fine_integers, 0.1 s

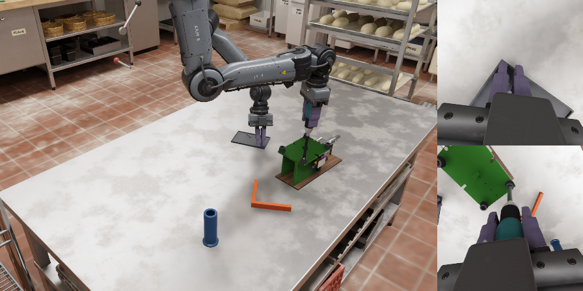R 424 -124 1034, -1 0 -100, 20 -98 0, 34. L 327 152 779, 0 -37 -93, -100 -1 0, 10. Base. Camera 51 -1183 1616, 6 84 -53, 100 -7 1
42370,-12441,103401,31262,3087,-163,3399,32711,15239,77937,20206,-20062,3931,1021,0,0,0

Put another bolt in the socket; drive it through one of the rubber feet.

42387,-12443,103485,31262,3089,-159,2470,32728,15230,77925,20205,-20061,3934,1022,-12,-9,-2
